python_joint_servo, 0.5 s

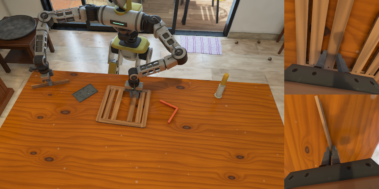R joints 95 58 -123 81 -82 62 78, 469 -393 23, 0 0 -100, -84 -54 0, 5. L joints 80 50 -105 112 -105 72 -106, 386 201 19, 0 0 -100, 18 -98 0, 31. Torso joints 369. Base. Camera 1267 555 1171, -61 -21 -77, -32 95 0
right.servo_j([1.654, 1.005, -2.154, 1.411, -1.426, 1.075, 1.358])
right.gripper.move(0.005)
left.servo_j([1.397, 0.878, -1.826, 1.947, -1.826, 1.260, -1.843])
left.gripper.move(0.031)
torso.move(0.369)
base.move(0.000, 0.000, 0.000)

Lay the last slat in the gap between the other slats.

right.servo_j([1.654, 1.005, -2.154, 1.411, -1.427, 1.074, 1.358])
right.gripper.move(0.000)
left.servo_j([1.391, 0.876, -1.828, 1.942, -1.832, 1.254, -1.843])
left.gripper.move(0.021)
